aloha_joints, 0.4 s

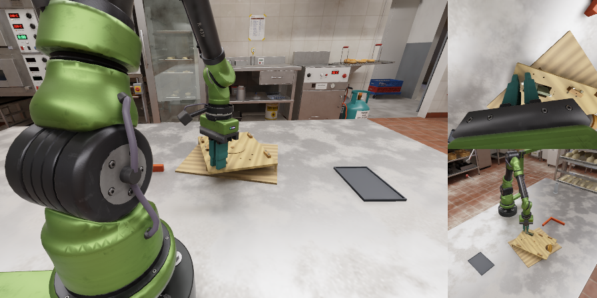R joints 21 20 -2 123 -9 46 13, 308 -119 49, -3 4 -100, 77 64 0, 13. Camera -174 -122 314, 90 -2 -43, -3 -100 -1
[0.362, 0.348, -0.028, 2.153, -0.154, 0.796, 0.232, 0.14]

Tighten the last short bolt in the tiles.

[0.411, 0.345, 0.026, 2.154, -0.206, 0.803, -0.038, 0.14]
